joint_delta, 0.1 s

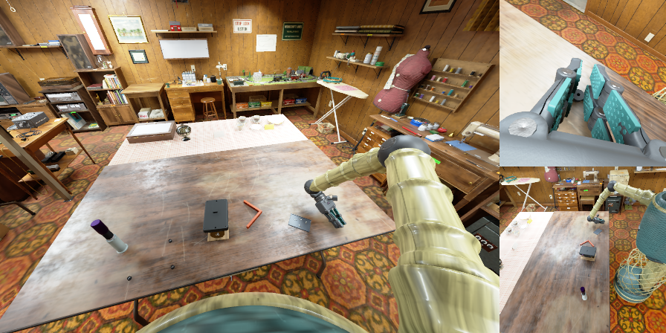R joints 97 32 23 80 113 93 -4, 603 -511 792, -73 -49 -48, -56 83 0, 14. Torso joints 732. Camera 136 -6 1591, 77 -5 -63, -6 -100 0

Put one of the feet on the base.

R506505501509496491505493
